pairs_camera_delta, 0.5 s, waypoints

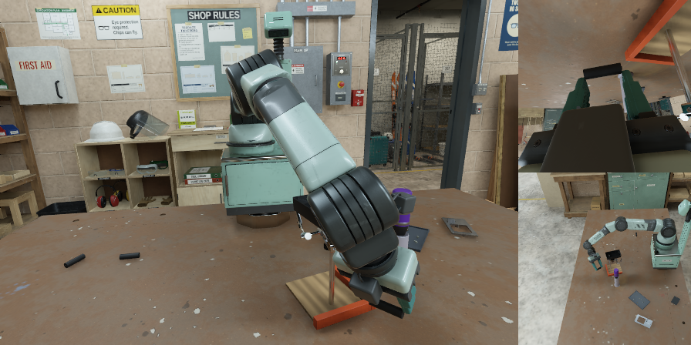R 201 189 431, 45 67 58, -72 -11 69, 48. Camera 391, -4 -97 -24

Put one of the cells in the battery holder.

position x=-11 y=-110 z=+14 rotation rx=-10.6 ry=-32.2 rz=-2.5 grip=-10
